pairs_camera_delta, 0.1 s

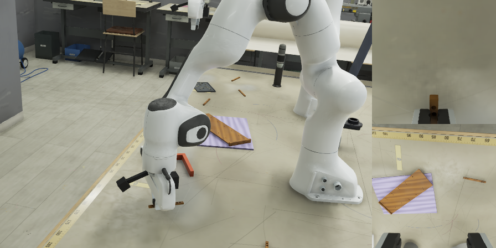R 37 -404 1907, -9 96 25, 16 -23 96, 65. L -78 210 1231, -7 92 38, -31 -38 87, 7. Camera 701, 7 -93 -37

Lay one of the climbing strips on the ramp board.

R: position x=+12 y=+35 z=-19 rotation rx=-11.3 ry=-7.5 rz=+1.7 grip=-7 | L: position x=+6 y=-30 z=+5 rotation rx=+2.2 ry=+2.3 rz=+0.0 grip=-7
